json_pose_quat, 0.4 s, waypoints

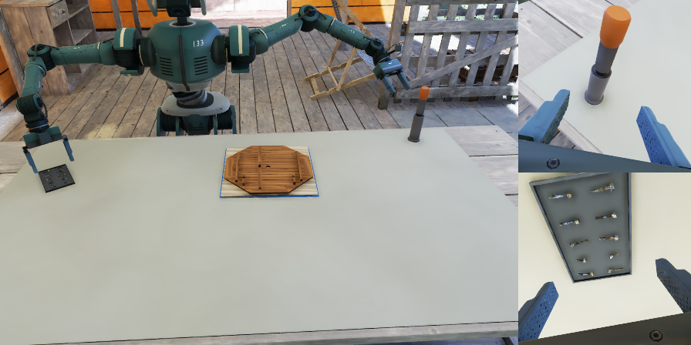R 414 -445 67, 27 20 -94, -59 81 0, 108. L 125 846 183, 70 38 -61, 49 -87 1, 75. Base. Camera 1610 221 793, -83 3 -55, 5 100 -1
{"right": {"position": [0.414, -0.445, 0.067], "rotation": [0.164, -0.304, 0.937, 0.054], "gripper": 0.108}, "left": {"position": [0.125, 0.846, 0.183], "rotation": [0.107, -0.866, -0.230, -0.431], "gripper": 0.075}, "base": [0.000, 0.000, 0.000]}

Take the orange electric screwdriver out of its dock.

{"left": {"position": [0.138, 0.857, 0.178], "rotation": [0.115, -0.864, -0.231, -0.432]}}
